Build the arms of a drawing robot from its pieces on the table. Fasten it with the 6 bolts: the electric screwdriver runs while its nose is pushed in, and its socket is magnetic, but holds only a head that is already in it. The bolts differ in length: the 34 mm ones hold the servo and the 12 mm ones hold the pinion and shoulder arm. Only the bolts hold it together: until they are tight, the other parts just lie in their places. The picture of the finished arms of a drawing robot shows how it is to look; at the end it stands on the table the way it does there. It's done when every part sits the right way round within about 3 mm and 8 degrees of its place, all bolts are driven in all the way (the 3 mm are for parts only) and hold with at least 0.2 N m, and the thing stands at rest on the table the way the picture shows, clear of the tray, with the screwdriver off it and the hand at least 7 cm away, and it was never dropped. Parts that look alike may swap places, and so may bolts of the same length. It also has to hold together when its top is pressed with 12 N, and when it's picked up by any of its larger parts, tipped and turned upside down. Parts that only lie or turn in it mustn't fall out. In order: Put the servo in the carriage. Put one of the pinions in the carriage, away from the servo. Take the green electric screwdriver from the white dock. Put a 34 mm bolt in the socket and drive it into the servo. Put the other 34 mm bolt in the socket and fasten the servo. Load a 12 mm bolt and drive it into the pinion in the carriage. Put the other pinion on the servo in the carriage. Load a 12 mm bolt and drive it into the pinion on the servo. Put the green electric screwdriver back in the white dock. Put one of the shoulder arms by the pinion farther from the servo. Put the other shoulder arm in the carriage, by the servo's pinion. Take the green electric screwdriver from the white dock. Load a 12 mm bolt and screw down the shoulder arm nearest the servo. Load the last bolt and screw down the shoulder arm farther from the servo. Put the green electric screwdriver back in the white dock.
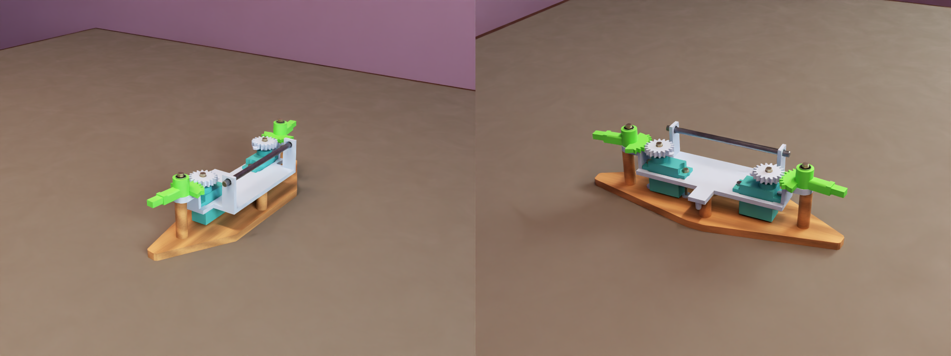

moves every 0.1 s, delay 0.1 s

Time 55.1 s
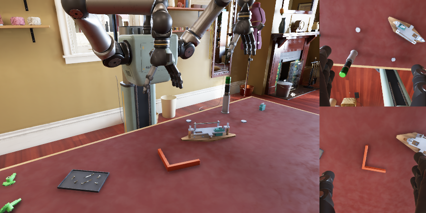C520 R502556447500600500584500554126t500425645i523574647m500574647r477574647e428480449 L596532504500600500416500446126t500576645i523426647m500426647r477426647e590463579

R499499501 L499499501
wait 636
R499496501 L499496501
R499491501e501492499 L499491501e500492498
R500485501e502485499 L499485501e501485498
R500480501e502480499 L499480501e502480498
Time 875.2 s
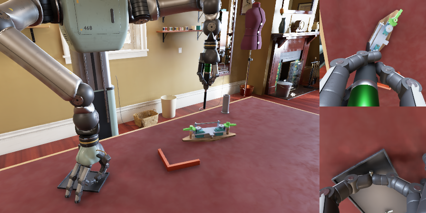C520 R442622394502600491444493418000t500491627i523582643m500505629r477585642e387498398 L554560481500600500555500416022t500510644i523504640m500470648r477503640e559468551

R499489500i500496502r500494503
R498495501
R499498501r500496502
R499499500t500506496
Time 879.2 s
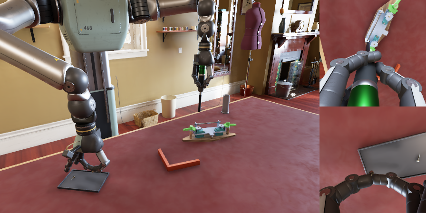C520 R443613393502600500411502546000t500492628i523592637m500505629r477592637e377503398 L544563476497599490552493415022t500510644i523504640m500470648r477503640e560471552

R499494500505539500500 L460510481488504503500
R499495500504538500500 L459510481488504503500
R499495500504538501500 L458510481488504502500e501508493
R499495500505538501500e498506502 L459510482487504502500
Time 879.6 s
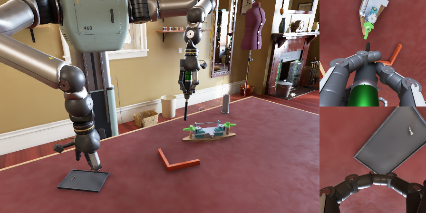C520 R443610393504600506458496590000t500492628i523592637m500505629r477592637e375506399 L525569466492595471547478414022t500510644i523504640m500470648r477503640e560475551

R498496500505538502500 L459510481487504502500t500477487
R499495499505537502500 L460511480488503502500
R498497501506536503500 L461512481488503502500
R499496500506537503500 L460511481487504502500
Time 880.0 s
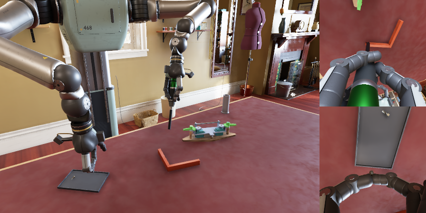C520 R443609393505599511506489599000t500492628i523592637m500505629r477592637e373508400 L509574458487589457544466417022t500510644i523504640m500470648r477503640e560480545

R499497500506537504500 L460510481487504502500
R499497500506536504500 L460510482487503501500
R499498501507536505500 L460511481487503501500e496526478
R498498500507537506500e503504501 L461512480487504501500
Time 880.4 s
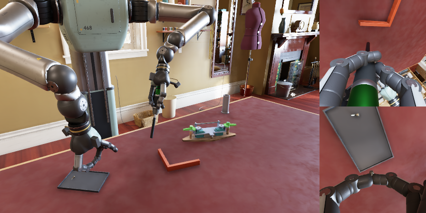C520 R443608393506598517558482580000t500492628i523592637m500505629r477592637e373511401 L492579450483579442541452423022t500510644i523504640m500470648r477503640e559491537

R499498500508537506500e505498500 L461512480487503501500
R499499499508535506500e505496499 L461512482487503500500
R499501500509535507500e507496498 L460514483487503500500
R499501500510535508500e509493498 L461513482487503500500
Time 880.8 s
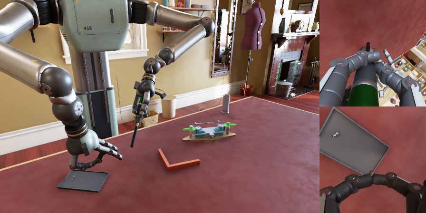C520 R442608393509596527594483529000t500492628i523592637m500505629r477592637e374510400 L473585440479566428538437432022t500510644i523504640m500470648r477503640e555506528

R499503500511533508500 L460513480487503500500
R499506501511530508500e514500501 L461513479487502500500
R499510501512526507500 L465512480488502500500
R500512499512521506500 L471511482490502500500
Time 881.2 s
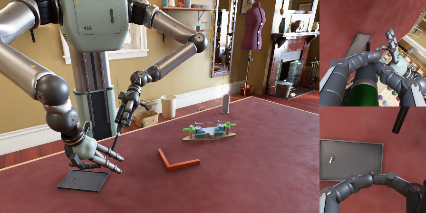C520 R442611392512592537599492489000t500492628i523592637m500505629r477592637e378510400 L459590432476554419536428441022t500510644i523504640m500470648r477503640e544523518

R499514501510515505500 L479510484493501500500
R500512501508509503500 L488508487
R500510502506505501500 L494506490498500500500
R500507502503503500500e515502503 L498503494
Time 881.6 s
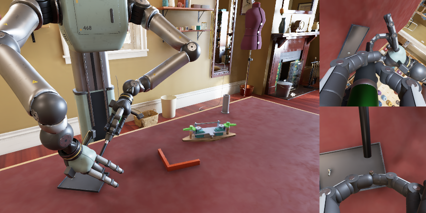C520 R443616392514587547596500472000t500492628i523592637m500505629r477592637e387515403 L452594426476548416536424446022t500510644i523504640m500470648r477503640e537530513

L499500498
hold
R500499501 L499499501
R500499501
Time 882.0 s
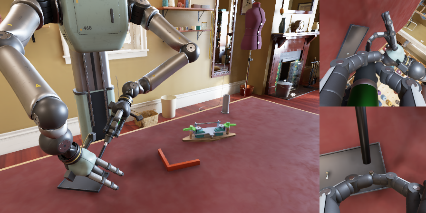C520 R442618393515587548596500471000t500492628i523592637m500505629r477592637e388514403 L452594425476548416536424446022t500510644i523504640m500470648r477503640e536531513

hold
hold
hold
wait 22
L500500501499503496500
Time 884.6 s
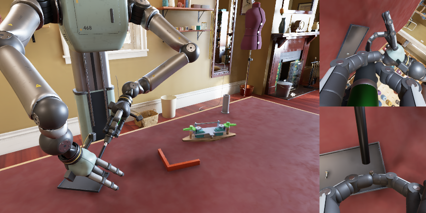C520 R443618392515587548596500471000t500492628i523592637m500505629r477592637e388514403 L452594425476548416536424446022t500510644i523504640m500470648r477503640e536531513

L500501499497506490500
L499501497495509484500
L498502496493513479500
L499502496493512481500e498491484
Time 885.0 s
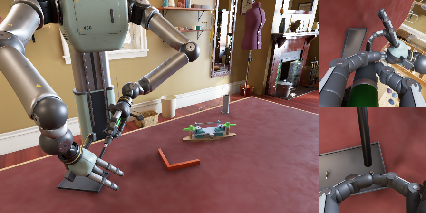C520 R443618392515587548596500471000t500492628i523592637m500505629r477592637e388514403 L452595423475547416511415449022t500510644i523504640m500470648r477503640e535528509

L500502497496508488500
L499501498498504494500
L499501500
L499500501
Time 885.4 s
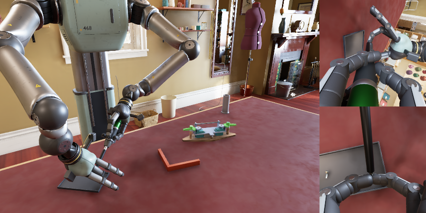C520 R442618392515587548596500471000t500492628i523592637m500505629r477592637e388514403 L451597422474547416497412453022t500510644i523504640m500470648r477503640e535527505

L499499500
hold
R500498502
L500499501501497504500
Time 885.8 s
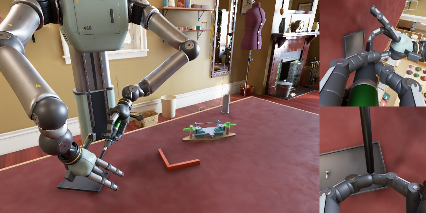C520 R442618392515587548596500471000t500492628i523592637m500505629r477592637e388514403 L451597421474547416497412452022t500510644i523504640m500470648r477503640e534527505

L500499501503494510500
L501499501504492513500
L501499501504491514500
L501499501504491514500
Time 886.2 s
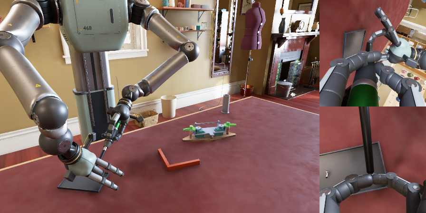C520 R442617392515587548596500471000t500492628i523592637m500505629r477592637e388514403 L452597421475547415517416448022t500510644i523504640m500470648r477503640e534530508

L501499501504492514500
L501499500504492514500
L501499501504492514500
L501500501504491514500
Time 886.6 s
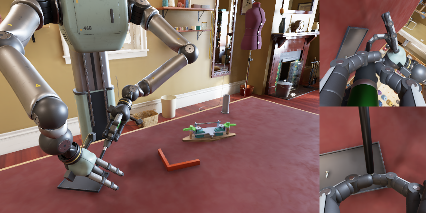C520 R442617392515587548596500471000t500492628i523592637m500505629r477592637e388514403 L452597421476547415541426447022t500510644i523504640m500470648r477503640e534532512

L501500501504491514500
L501500502504492514500
L501499501503492515500
L501500501504491514500e499504505
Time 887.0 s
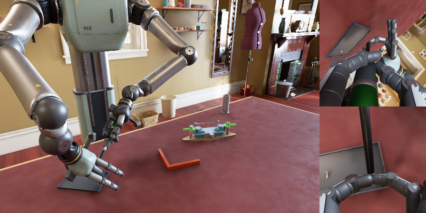C520 R443617392515587548596500471000t500492628i523592637m500505629r477592637e388514403 L453597421476547415562440449022t500510644i523504640m500470648r477503640e534535516

L501500501504491514500
L500500502504492514500
L501500502504492514500
L500500502504492514500
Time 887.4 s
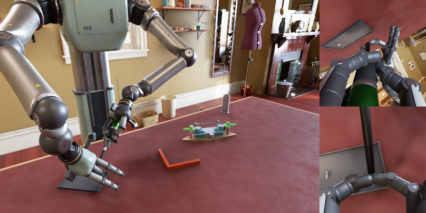C520 R443617392515587548596500471000t500492628i523592637m500505629r477592637e388514403 L453598421477548415579459455022t500510644i523504640m500470648r477503640e533537519

L500500502504491514500
L500500502504491514500
L500500502504492514500
L500500501502495509500
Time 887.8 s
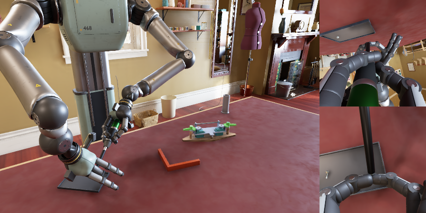C520 R442617392515587548596500471000t500492628i523592637m500505629r477592637e388514403 L453598422478549416591479464022t500510644i523504640m500470648r477503640e532540522

L499500500500499502500
hold
L500499500500501499500
hold
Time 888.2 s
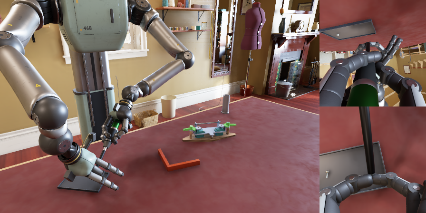C520 R442618392515587548596500471000t500492628i523592637m500505630r477592637e388514403 L453599421478549416592481465022t500510644i523504640m500470648r477503640e532540522

hold
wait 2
L500498502
L500497503
hold
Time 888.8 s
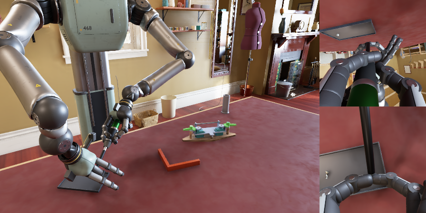C520 R443617393515587548596500471000t500492628i523592637m500505630r477592637e388514403 L453598422478549416591480465022t500510644i523504640m500470648r477503640e532540522

hold
L500499502
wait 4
L500498502
L501497503
L501496504498503494500e504495496
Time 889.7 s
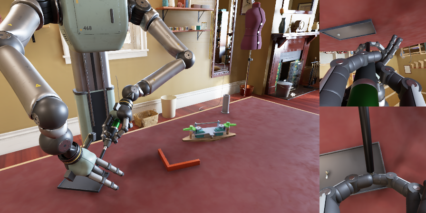C520 R443617392515587548596500471000t500492628i523592637m500505630r477592637e388514403 L453598422478549416591481465022t500510644i523504640m500470648r477503640e533540523

L499495505496509485500
L498494505494513478500
L498494504492515474500
R499500502 L498495504491517472500
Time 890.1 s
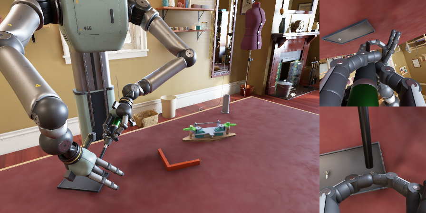C520 R443617392515587548596500471000t500492628i523592637m500505630r477592637e388514403 L453596424478548415578457455022t500510644i523504640m500470648r477503640e535536519

L498494504492517472500
L498494504493515476500
L497496503495512481500e503489488
L498497502497506489500
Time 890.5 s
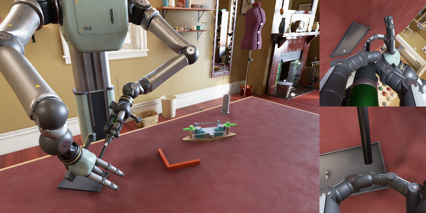C520 R442618393515587548596500471000t500492628i523592637m500505630r477592637e388515403 L453594425476547415543427447022t500510644i523504640m500470648r477503640e536532515

hold
L500499502500501499500
L500499502
hold
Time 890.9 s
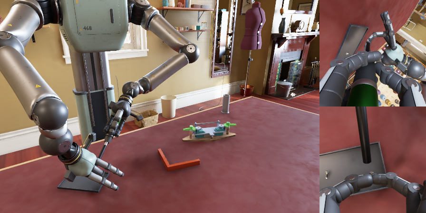C520 R442618393515587548596500471000t500492628i523592637m500505630r477592637e388514403 L452594425476547415536423447022t500510644i523504640m500470648r477503640e536531514

hold
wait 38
L500499501499501499500
L499500500498503495500
L499501498497506489500
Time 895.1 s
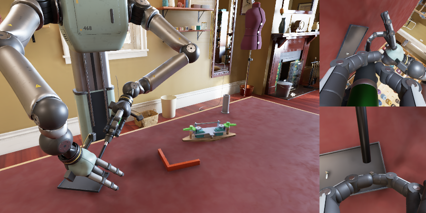C520 R442618393515587548596500471000t500492628i523592637m500505630r477592637e388514403 L452594425475547415534422447022t500510644i523504640m500470648r477503640e536531513

L498503495495510482500
L498505493494512479500
L497504495495510482500
R500498501 L498502497496507488500
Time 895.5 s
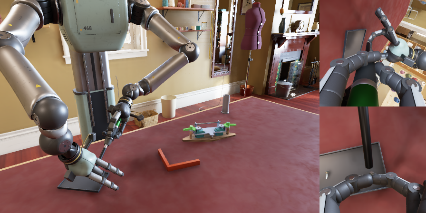C520 R442618392515587548596500471000t500492628i523592637m500505630r477592637e388514403 L452596422475547415505413451022t500510644i523504640m500470648r477503640e535529508

L499501499498504494500
L500500499
hold
L499499500
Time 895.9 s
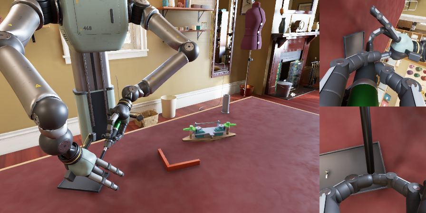C520 R442618392515587548596500471000t500492628i523592637m500505630r477592637e388514403 L451597421474546415496412453022t500510644i523504640m500470648r477503640e534529507

hold
L500499500501499502500
L501498500502495508500
R500498503 L501499501503492512500
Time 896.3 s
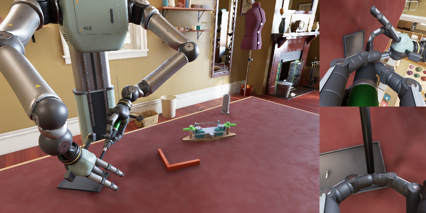C520 R442618392515587548596500471000t500492628i523592637m500505630r477592637e388514403 L451597421475547415502413451022t500510644i523504640m500470648r477503640e534529507

L501499501504492514500e500504505
L501500501504492515500
L501500500504491514500
L501500501504491514500
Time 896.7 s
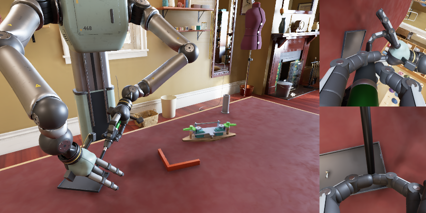C520 R442618392515587548596500471000t500492628i523592637m500505630r477592637e388514403 L452597421475547415523418448022t500510644i523504640m500470648r477503640e534532511

L501499500504491514500
L501499500504492514500
L501500501504492514500
L501500501504491514500
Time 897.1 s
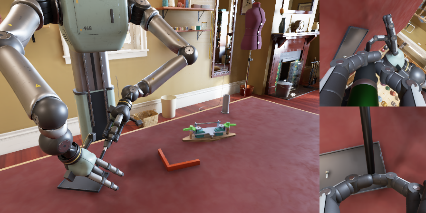C520 R442618392515587548596500471000t500492628i523592637m500505630r477592637e388514403 L452597421476547415546429447022t500510644i523504640m500470648r477503640e534534514

L500500501504491514500
L500499501504491514500
L500500501504492514500e498503504
L501500501504492514500
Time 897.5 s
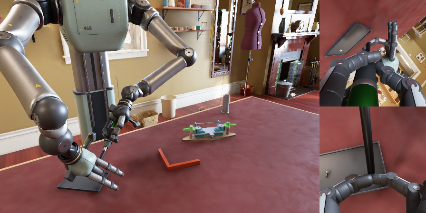C520 R443617393515586548596500471000t500492628i523592637m500505630r477592637e388514403 L453598421478548415569446451022t500510644i523504640m500470648r477503640e533537517

R499500501 L500500501504491514500
L500500502504491514500
Rt500502500 L500500502503492514500
L501499502503492514500
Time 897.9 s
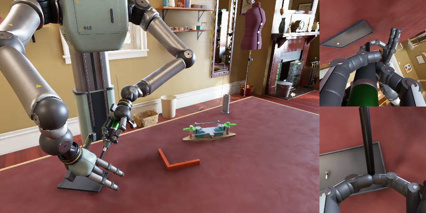C520 R443618393515587548596500471000t500492628i523592637m500505630r477592637e388514403 L453598421478549415584465458022t500510644i523504640m500470648r477503640e532539520

L500499502504491514500
L499499502504493512500
L499499500
L500499500499500500500
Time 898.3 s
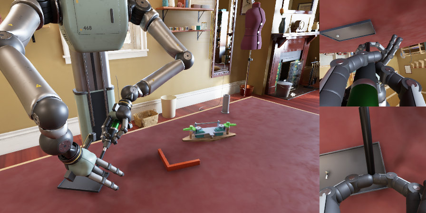C520 R442618392515587548596500471000t500492628i523592637m500505630r477592637e388514403 L453598421479550416592481465022t500510644i523504640m500470648r477503640e531541523

L500499500499501498500
hold
hold
hold
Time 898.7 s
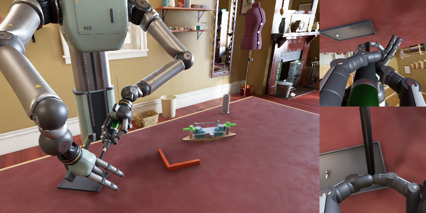C520 R442618392515587548596500471000t500492628i523592637m500505630r477592637e388514403 L453599421479550416591480465022t500510644i523504640m500470648r477503640e531541522

hold
hold
L500498502
L500498503
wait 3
L500498502
hold
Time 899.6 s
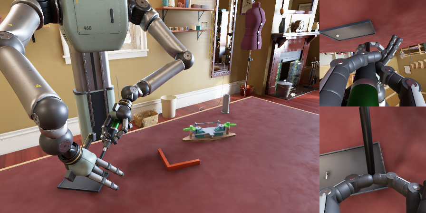C520 R443618393515587548596500471000t500492628i523592637m500505630r477592637e388514403 L453598421479550416591479465022t500510644i523504640m500470648r477503640e531541523

hold
Rt500501500m500497498
Rt500501500m500499500
Rt500499500m500501500
hold
Rt500498500m500501500
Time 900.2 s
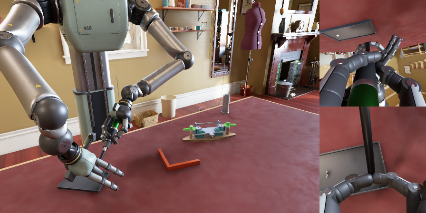C520 R442618392515587548596500471000t500491628i523592637m500506630r477592637e388514403 L453598421479550416591479465022t500510644i523504640m500470648r477503640e531541523

Rt500498500m500502500
Rt500496500m500504500
Rt500497500
Ri500503498m500504500r500504498
Ri500507495r500507495
